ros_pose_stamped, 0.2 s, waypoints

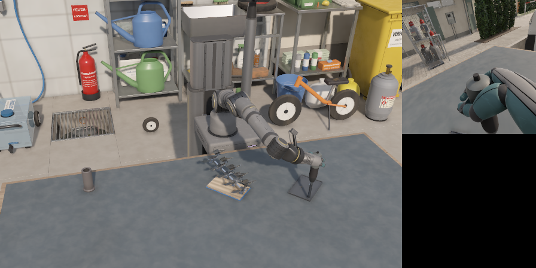R 591 206 930, -54 65 -53, 80 60 -7, 1, tips 13 29 103, 18 44 104, 4 42 104. Base. Camera 1742 -602 1843, -82 24 -52, 27 96 1
pose: {position: {x: 0.5911, y: 0.2064, z: 0.9298}, orientation: {x: -0.408, y: -0.775, z: -0.188, w: 0.444}}
gripper: {position: 0.0012}
thumb: {thumb_x: 0.0130, thumb_y: 0.0294, thumb_z: 0.1030}
index: {index_x: 0.0177, index_y: 0.0439, index_z: 0.1038}
middle: {middle_x: 0.0038, middle_y: 0.0424, middle_z: 0.1035}
base: {forward: 0.0000, left: 0.0000, turn_left: 0.000}

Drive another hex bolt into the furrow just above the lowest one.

pose: {position: {x: 0.5913, y: 0.2063, z: 0.9306}, orientation: {x: -0.409, y: -0.776, z: -0.188, w: 0.442}}
gripper: {position: 0.0000}
thumb: {thumb_x: 0.0139, thumb_y: 0.0322, thumb_z: 0.1020}
index: {index_x: 0.0177, index_y: 0.0413, index_z: 0.1028}
middle: {middle_x: 0.0038, middle_y: 0.0420, middle_z: 0.1031}
base: {forward: 0.0000, left: 0.0001, turn_left: 0.000}
